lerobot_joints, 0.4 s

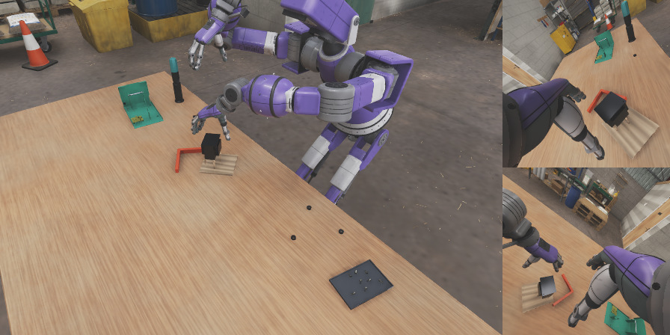R joints 122 53 -43 117 -103 113 -128, 471 -220 384, 0 0 -100, 100 0 0, 96, tips 15 -12 123, 21 106 124, 4 106 125, -13 107 122. L joints 133 18 -102 88 96 -43 9, 553 -100 190, 2 -4 -100, -48 88 -4, 96, tips 15 12 123, 21 -105 125, 4 -107 125, -13 -107 122. Torso joints 355. Base. Camera 1012 750 845, -45 -61 -65, -80 60 0
{"right_j1.pos": 122.0, "right_j2.pos": 52.7, "right_j3.pos": -43.1, "right_j4.pos": 116.7, "right_j5.pos": -102.9, "right_j6.pos": 113.4, "right_j7.pos": -127.7, "right_grip.pos": 100, "right_thumb_x.pos": 14.9, "right_thumb_y.pos": -12.0, "right_thumb_z.pos": 123.1, "right_index_x.pos": 21.1, "right_index_y.pos": 105.6, "right_index_z.pos": 124.2, "right_middle_x.pos": 3.9, "right_middle_y.pos": 106.2, "right_middle_z.pos": 125.3, "right_ring_x.pos": -12.6, "right_ring_y.pos": 106.7, "right_ring_z.pos": 121.6, "left_j1.pos": 133.4, "left_j2.pos": 18.0, "left_j3.pos": -102.2, "left_j4.pos": 88.0, "left_j5.pos": 95.8, "left_j6.pos": -42.9, "left_j7.pos": 9.5, "left_grip.pos": 100, "left_thumb_x.pos": 15.0, "left_thumb_y.pos": 12.3, "left_thumb_z.pos": 123.0, "left_index_x.pos": 21.0, "left_index_y.pos": -104.7, "left_index_z.pos": 124.6, "left_middle_x.pos": 4.2, "left_middle_y.pos": -106.7, "left_middle_z.pos": 125.2, "left_ring_x.pos": -12.5, "left_ring_y.pos": -106.7, "left_ring_z.pos": 121.6, "t1.pos": 354.7, "forward.pos": 0.0, "left.pos": 0.0, "turn_left.pos": 0.0}

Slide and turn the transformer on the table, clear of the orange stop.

{"right_j1.pos": 121.4, "right_j2.pos": 52.9, "right_j3.pos": -43.2, "right_j4.pos": 117.0, "right_j5.pos": -103.2, "right_j6.pos": 113.0, "right_j7.pos": -127.5, "right_grip.pos": 100, "right_thumb_x.pos": 14.9, "right_thumb_y.pos": -11.9, "right_thumb_z.pos": 123.1, "right_index_x.pos": 21.1, "right_index_y.pos": 105.6, "right_index_z.pos": 124.3, "right_middle_x.pos": 3.9, "right_middle_y.pos": 106.2, "right_middle_z.pos": 125.3, "right_ring_x.pos": -12.6, "right_ring_y.pos": 106.7, "right_ring_z.pos": 121.6, "left_j1.pos": 137.1, "left_j2.pos": 9.2, "left_j3.pos": -108.4, "left_j4.pos": 85.1, "left_j5.pos": 85.0, "left_j6.pos": -45.1, "left_j7.pos": 38.5, "left_grip.pos": 100, "left_thumb_x.pos": 15.1, "left_thumb_y.pos": 11.9, "left_thumb_z.pos": 123.1, "left_index_x.pos": 21.0, "left_index_y.pos": -106.3, "left_index_z.pos": 124.7, "left_middle_x.pos": 4.2, "left_middle_y.pos": -106.8, "left_middle_z.pos": 125.2, "left_ring_x.pos": -12.5, "left_ring_y.pos": -105.9, "left_ring_z.pos": 121.6, "t1.pos": 358.1, "forward.pos": 0.0, "left.pos": 0.0, "turn_left.pos": 0.0}
